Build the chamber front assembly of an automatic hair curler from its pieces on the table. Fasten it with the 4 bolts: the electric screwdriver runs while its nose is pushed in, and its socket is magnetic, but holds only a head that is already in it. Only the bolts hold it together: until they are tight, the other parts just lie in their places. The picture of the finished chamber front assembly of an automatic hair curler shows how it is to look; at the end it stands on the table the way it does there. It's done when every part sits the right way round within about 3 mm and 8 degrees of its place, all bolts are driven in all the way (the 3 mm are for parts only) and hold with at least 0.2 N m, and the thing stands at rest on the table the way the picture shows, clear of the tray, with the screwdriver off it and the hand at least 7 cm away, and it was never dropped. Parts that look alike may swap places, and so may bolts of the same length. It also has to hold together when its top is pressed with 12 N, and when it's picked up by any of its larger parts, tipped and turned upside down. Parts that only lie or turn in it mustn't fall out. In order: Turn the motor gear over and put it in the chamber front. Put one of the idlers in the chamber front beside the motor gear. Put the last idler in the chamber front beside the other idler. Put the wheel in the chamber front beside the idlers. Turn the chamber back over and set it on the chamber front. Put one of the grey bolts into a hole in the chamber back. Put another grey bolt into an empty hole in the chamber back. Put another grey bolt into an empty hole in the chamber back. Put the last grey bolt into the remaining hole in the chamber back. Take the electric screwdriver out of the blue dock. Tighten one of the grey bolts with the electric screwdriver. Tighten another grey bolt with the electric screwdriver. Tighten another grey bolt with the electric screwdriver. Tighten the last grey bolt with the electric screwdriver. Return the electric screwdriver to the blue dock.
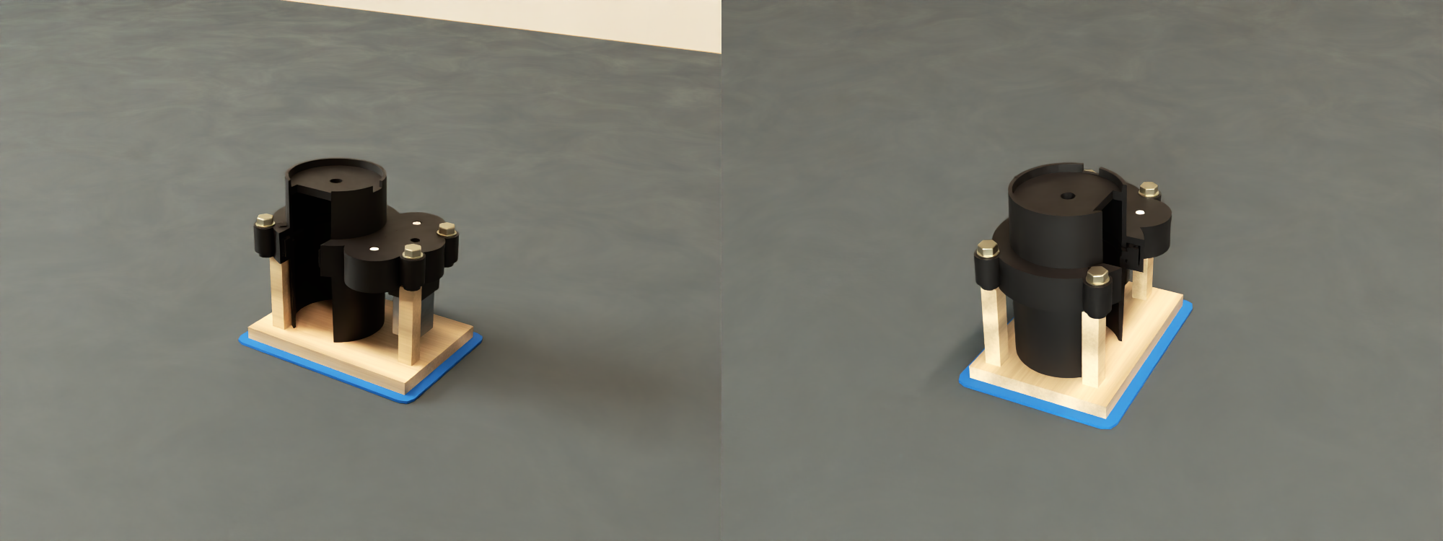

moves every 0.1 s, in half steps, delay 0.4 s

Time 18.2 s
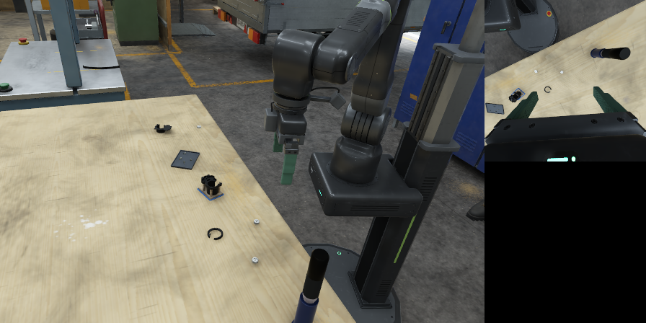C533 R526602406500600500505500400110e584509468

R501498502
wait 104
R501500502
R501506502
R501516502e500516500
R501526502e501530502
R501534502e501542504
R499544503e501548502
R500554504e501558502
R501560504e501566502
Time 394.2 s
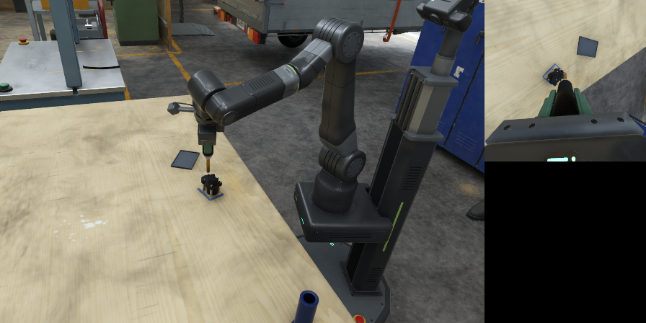C533 R482631476499591541495459591033e565554488

R485496532470500499500
R489508522478500500500
R496514512487500499500
hold
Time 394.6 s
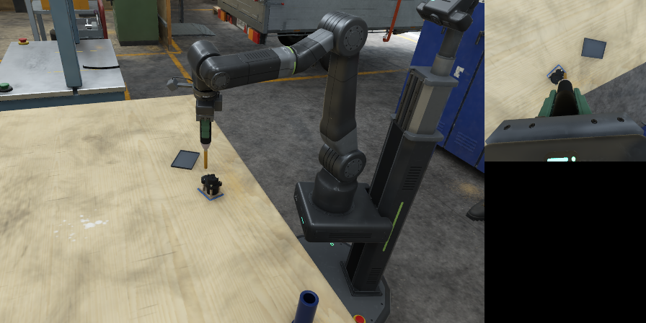C533 R479625484500599515495485599033e568552495

hold
R503498501
hold
hold
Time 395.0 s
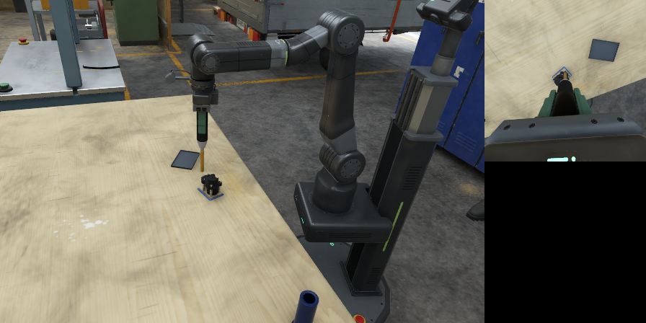C533 R477627488501600500495500600033e567552497

hold
hold
hold
hold
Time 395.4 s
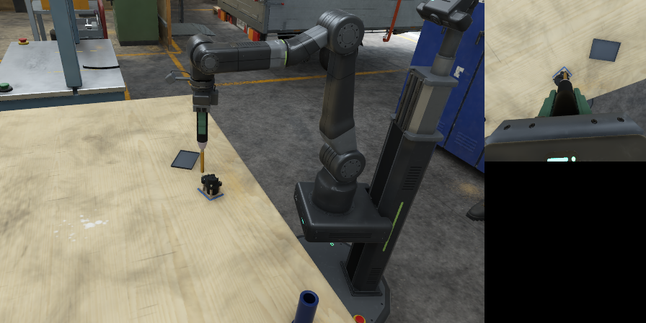C533 R477627488501600501495499600033e567552497

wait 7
R503500501498498501500
R503506501
R501506502
R500506500
R503506501
R503506501
R503504501
R502504499
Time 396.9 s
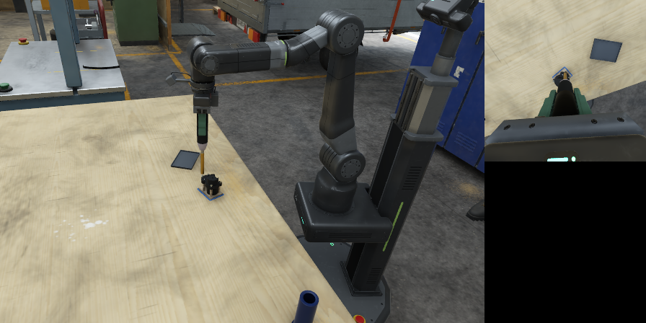C533 R477629488500600500494500600033e567552497

R502506499
R502508499
hold
R500508500
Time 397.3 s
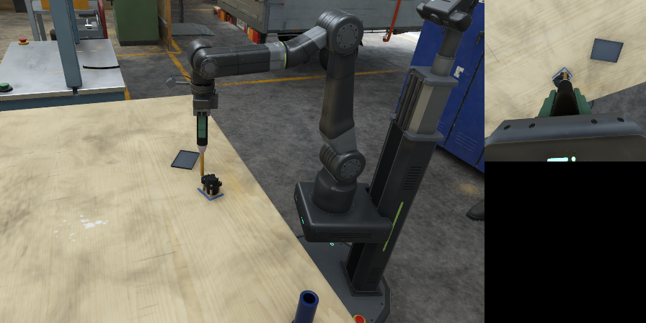C533 R477630488500600500494500600033e567552497

hold
R501508497
R500508496
R499508498
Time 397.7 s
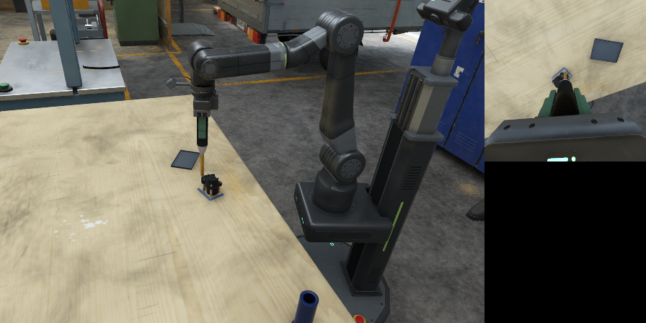C533 R477631488500600500494500600033e567553497

hold
R499508498
hold
R499508498
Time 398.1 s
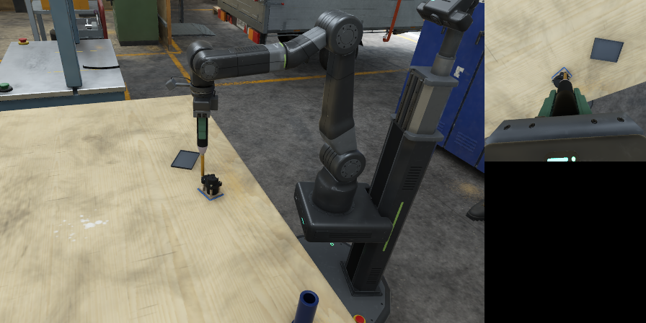C533 R477632488501600500494500600033e566553497

R500510500
hold
hold
hold
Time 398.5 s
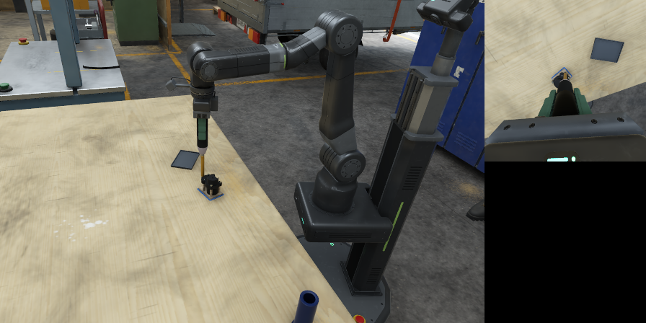C533 R477632488501600501494500600033e566553497

R499510498
hold
hold
hold
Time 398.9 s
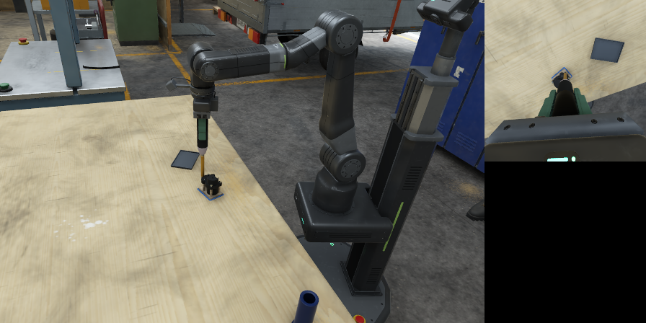C533 R477632488501600500494500600033e566553497

hold
hold
R499510498
hold
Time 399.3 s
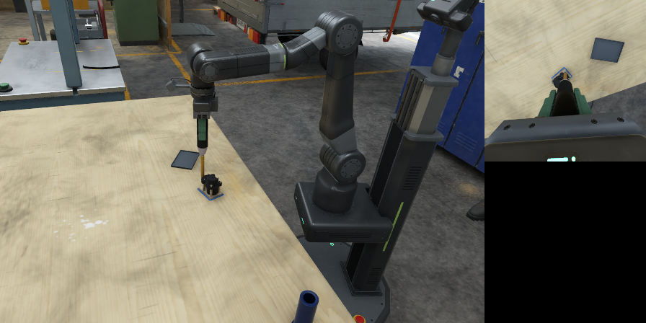C533 R477632488501600500494500600033e566553497

hold
R499510498
hold
R499510498
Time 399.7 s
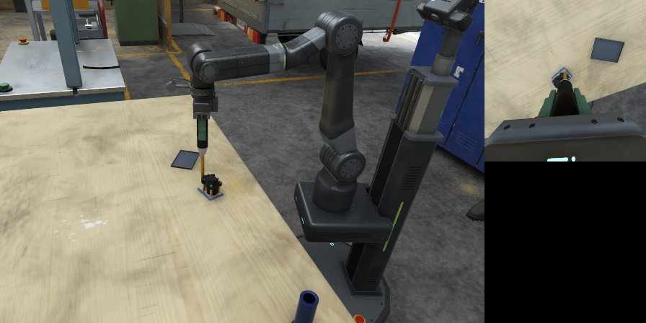C533 R477633488501600501494500600033e566553497

hold
R499510498
hold
R500512500
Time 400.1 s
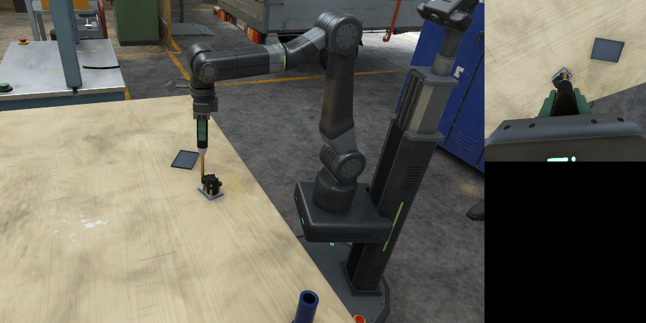C533 R477633488501600501494499600033e566553497

hold
R499510498
hold
hold
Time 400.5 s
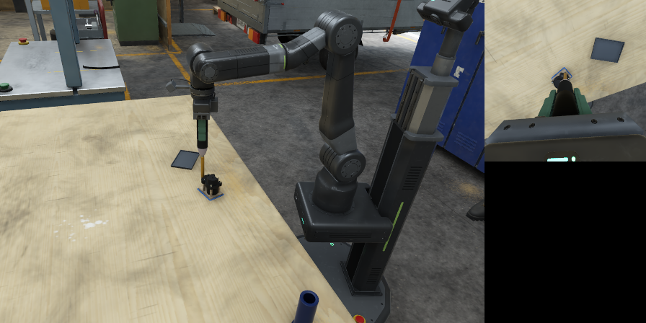C533 R477633488501600501494499600033e566553497

hold
hold
R500510496503502501500
R501510487509500501500
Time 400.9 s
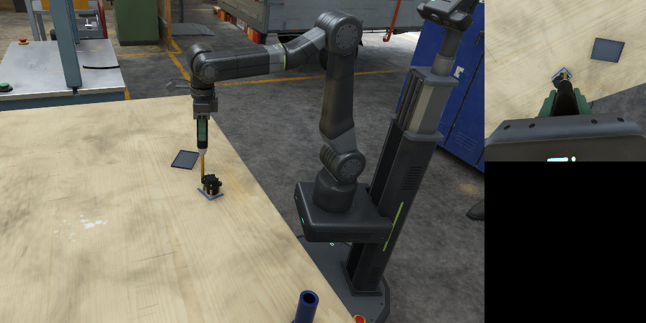C533 R477633488501600501494499600033e566553497

R503510475516500502500
R503508464525500503500
R503508460529500501500
R502510458530500501500
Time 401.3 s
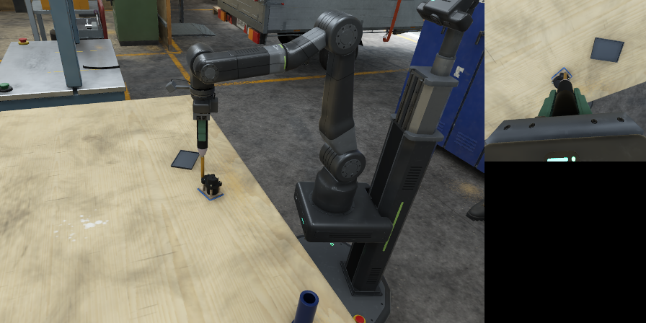C533 R477633487501600504494496600033e566553496

R504512457531500502500
R504512462529500501500
R503510471522500502500
R501502482512500502500
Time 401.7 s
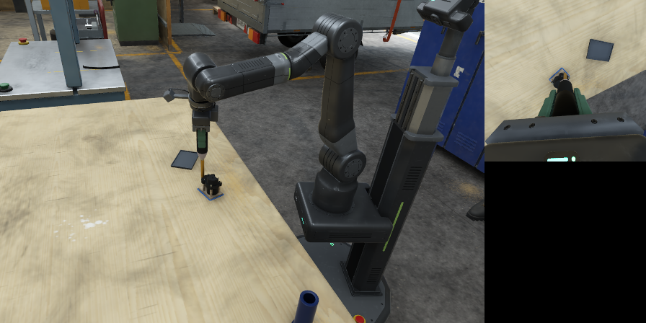C533 R477633478499596527495473596033e563554489

R501492493504500500500
R500482500
R501470504496500500500
R504458516483500500500
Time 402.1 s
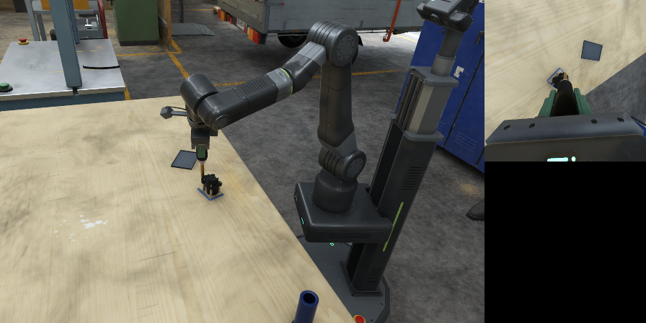C533 R478635471498590544495456590033e560557482

R510454524471500499500
R518466518465500499500
R525480509463500500500
R528488506464500497500
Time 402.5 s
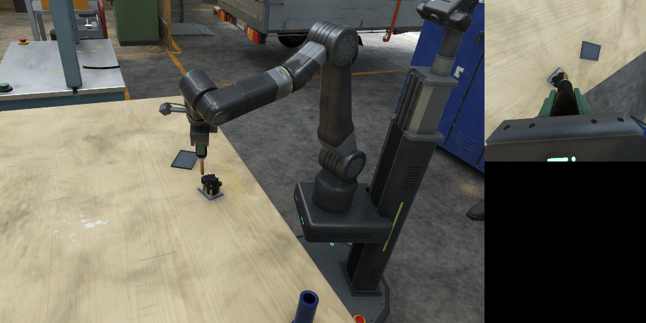C533 R478630472498592538495462592033e562556485

R524494505469500498500
R516508502478500500500
R510514503489500500500
R504508500496500500500
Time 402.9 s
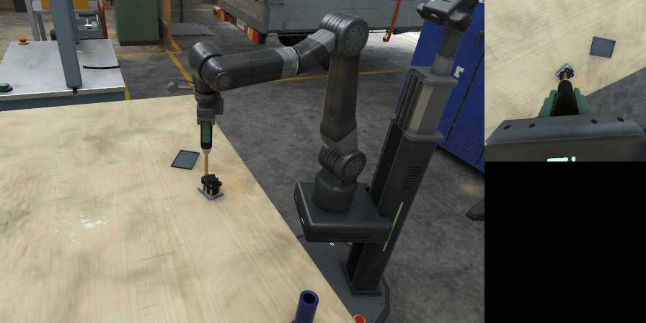C533 R482625475500599511495489599033e570552494

R503500501
hold
hold
hold
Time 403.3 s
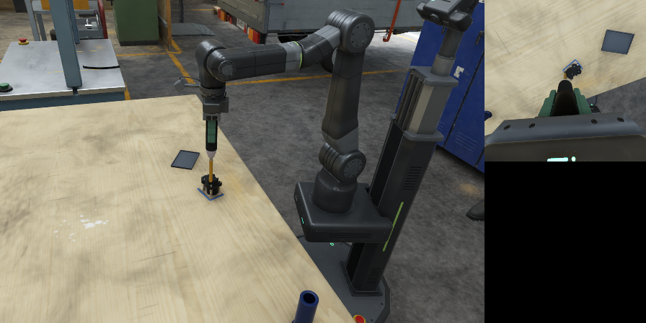C533 R485627475500600500495500600033e573551496

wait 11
R503498501
R503504503
R501510504
R501512502
R503510501
R503506501
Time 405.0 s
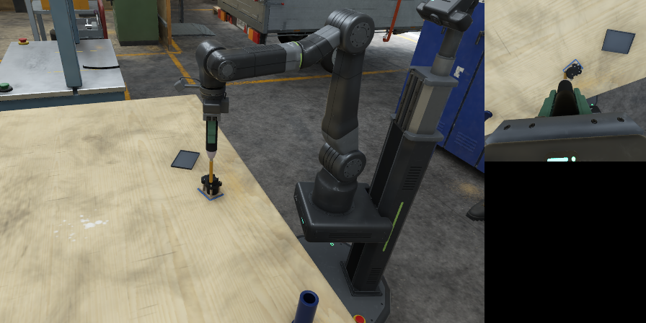C533 R485627475500600500495500600033e573551496

R501504502
R500508500
R500508500
R500508500
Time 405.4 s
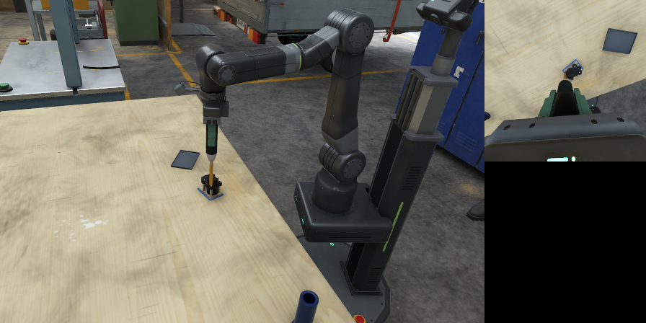C533 R485630475500600500495500600033e573551496

hold
R501508502
hold
R500508500
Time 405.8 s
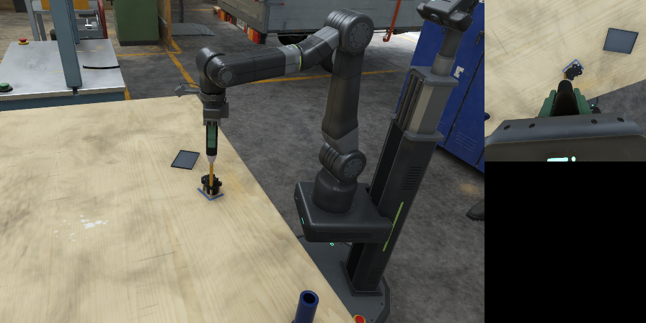C533 R485631475500600500495500600033e572551496

R500508500
R500508500
R500508500
R500508500
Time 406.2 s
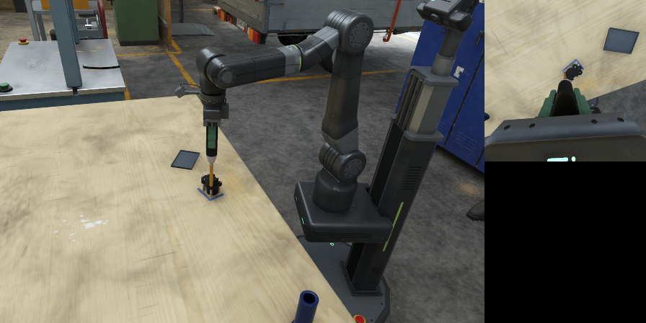C533 R485632476500600500495500600033e572551496

R500510500
hold
hold
hold
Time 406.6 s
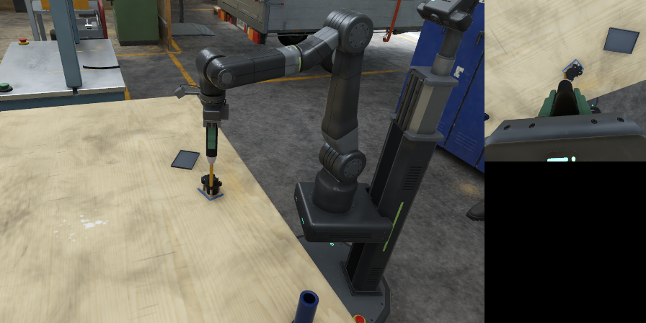C533 R485632475501600500495500600033e572551496

R500510500
hold
hold
hold
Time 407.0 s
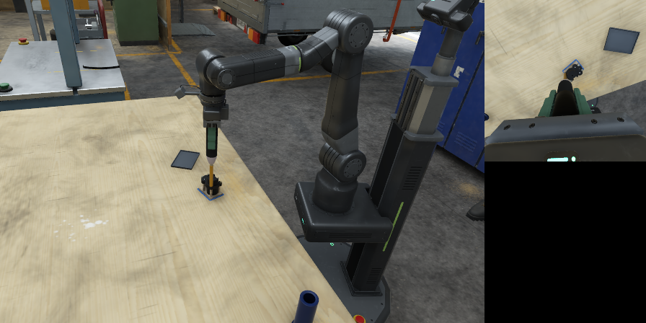C533 R485632475501600500495500600033e572551496

hold
hold
hold
R500510500
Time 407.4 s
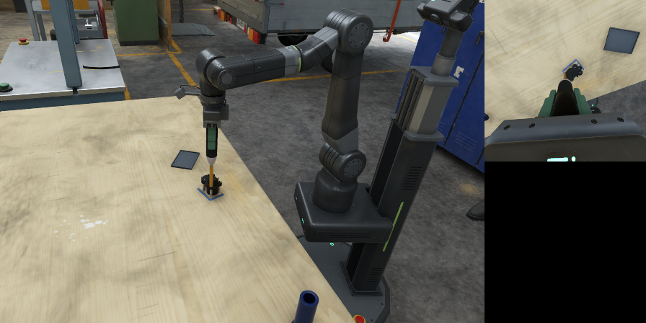C533 R485632475501600500495500600033e572551496

hold
hold
hold
hold
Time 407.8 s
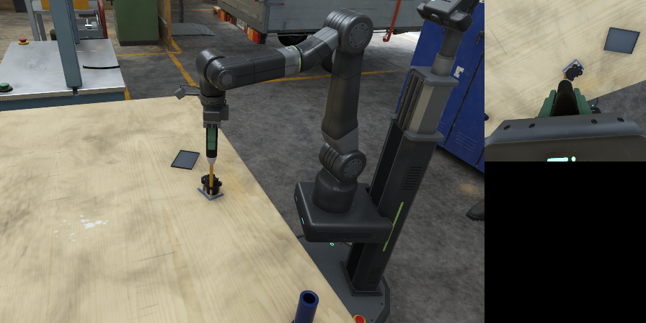C533 R485633475501600500495500600033e572551496

R500510500
hold
hold
hold
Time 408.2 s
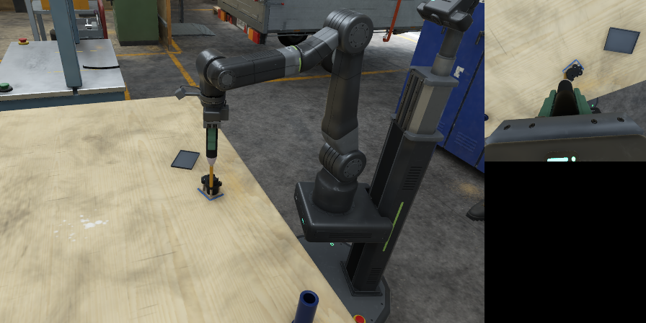C533 R485633475500600500495500600033e572552496

hold
hold
R500510500
hold
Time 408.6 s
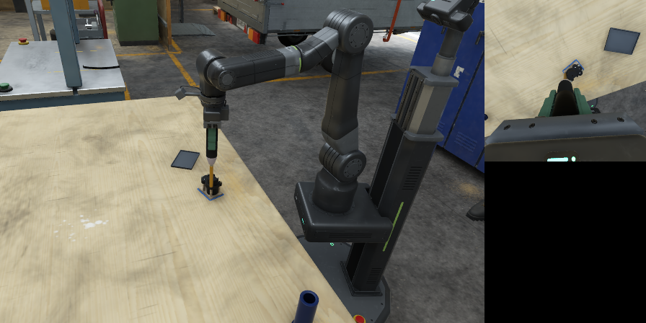C533 R485633475500600500495500600033e572551496

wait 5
R501510491504500500500
R501508480513500501500
R502508469522500502500
R503508460527500502500
R504508455530500501500
R504510455530500501500
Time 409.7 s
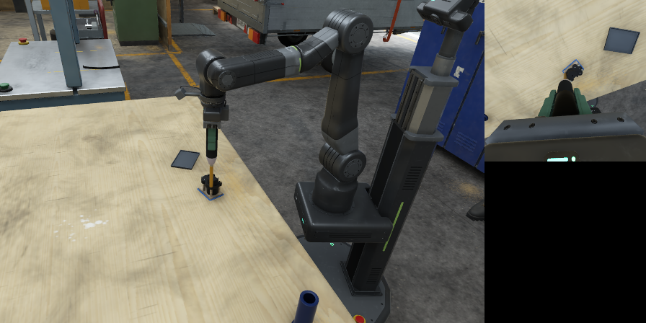C533 R485633474500600504495496600033e571552494

R503512460529500501500
R501510465524500501500
R501506476518500501500
R502498488509500501500
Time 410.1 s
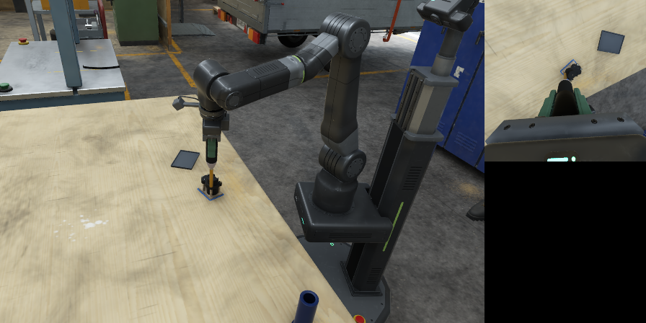C533 R485633465499596527495473596033e566554485

R503484497
R503474503
R503464514492498501500
R502458525480500499500
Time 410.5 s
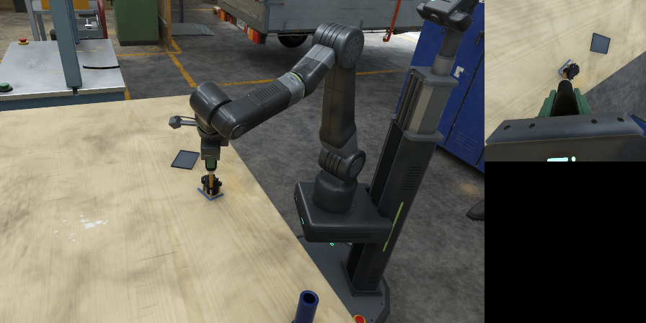C533 R485635458499590544495456590033e562557478

R502458532471500499500
R501464534470500499500
R503472535470500499500
R503478535470500499500
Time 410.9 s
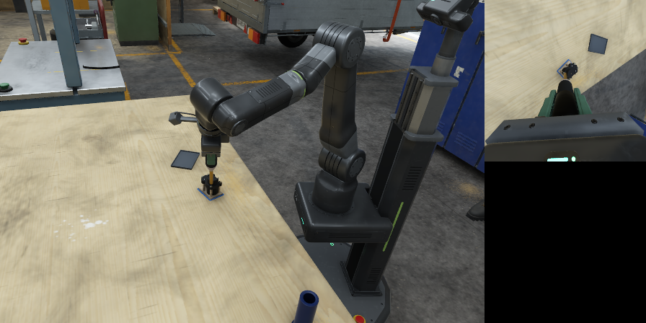C533 R486630460498592539495461592033e566555483

R503482535471500499500
R503484533474500500500
R502490521483500500500
R503496507
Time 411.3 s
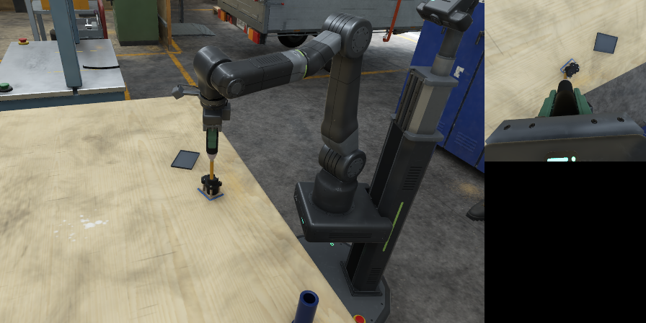C533 R486623467499599516495484599033e572552492

R503498501
hold
hold
hold
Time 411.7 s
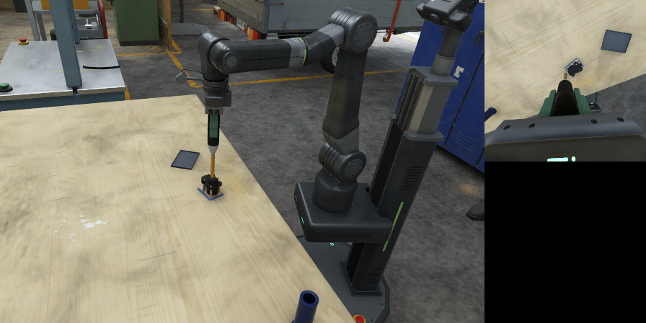C533 R486621473500600500495500600033e575551497

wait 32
R502496499
R510494487499500498500
R520494468
R530490447
R540488428
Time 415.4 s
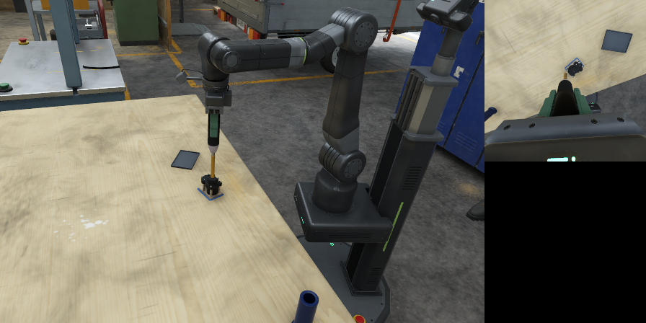C533 R486621473500600500495500600033e575551497

R545488419
R546490417
R545490415
R545488413
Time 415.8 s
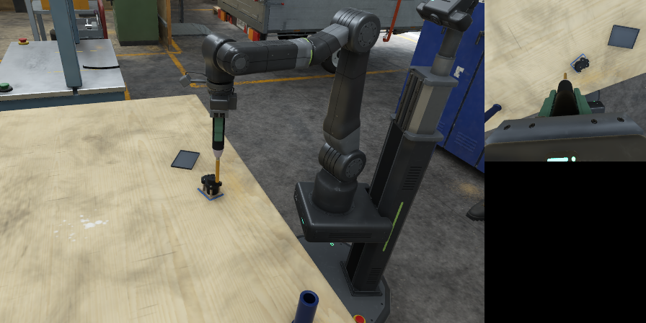C533 R492619461500600501495499600033e578551495

R547488414
R549488413
R547488414
R545488415
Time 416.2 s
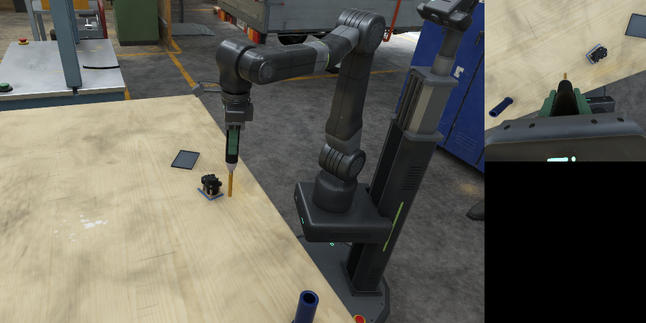C533 R502618442500600501495499600033e579551492

R546486417
R548486416
R548484416
R545484415
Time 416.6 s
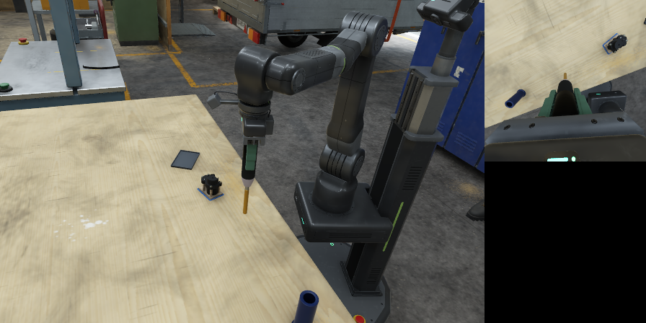C533 R512616423500600501495499600033e580551486

R545486415
R547488414
R548488416
R545490415
